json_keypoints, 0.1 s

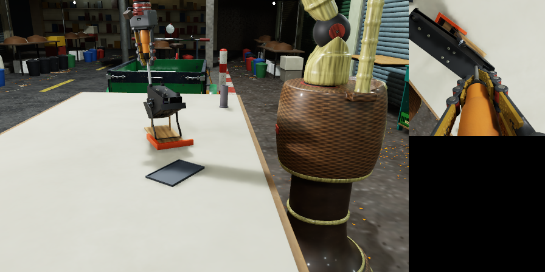R 709 10 268, -8 1 -100, 90 -42 -7, 25. Base. Camera 454 1289 400, 3 -95 -31, -100 -3 1
{"arm": {"points": [717.8, 8.5, 387.9, 688.5, 19.6, 269.9, 728.8, 0.8, 266.5]}, "base": [0.0, 0.0, 0.000]}

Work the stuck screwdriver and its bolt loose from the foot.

{"arm": {"points": [717.3, 8.3, 389.9, 696.7, 15.7, 271.2, 720.2, 4.7, 269.3]}, "base": [-0.1, 0.0, 0.000]}
